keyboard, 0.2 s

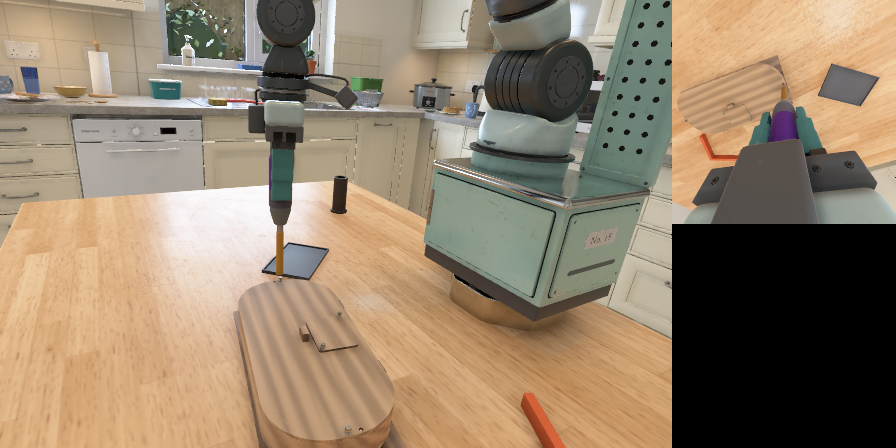R -70 162 577, 0 100 -1, -19 1 98, 34. Camera 370, 2 35 94, 100 -7 0

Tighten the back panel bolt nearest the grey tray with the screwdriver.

> d1 f3 x34
